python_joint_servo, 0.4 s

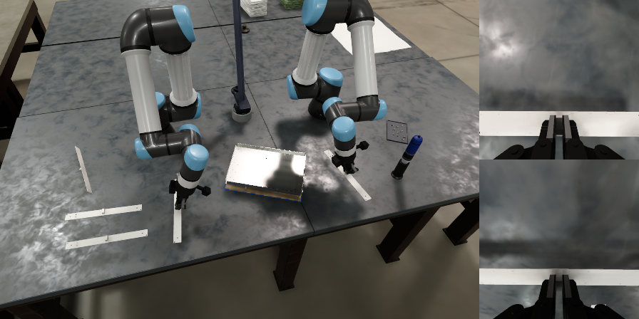R joints -1 12 126 136 110 -84, 502 -377 57, -6 -34 -94, 99 -13 -1, 7. L joints 6 13 120 127 109 -73, 510 313 74, -6 33 -94, 98 17 0, 7. Camera 1227 -321 1076, -65 16 -74, 24 97 0
right.servo_j([-0.025, 0.211, 2.202, 2.377, 1.917, -1.464])
right.gripper.move(0.007)
left.servo_j([0.113, 0.225, 2.096, 2.220, 1.903, -1.268])
left.gripper.move(0.007)

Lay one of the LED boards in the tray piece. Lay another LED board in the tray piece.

right.gripper.move(0.000)
left.servo_j([0.157, 0.092, 2.080, 2.107, 1.848, -1.475])
left.gripper.move(0.000)
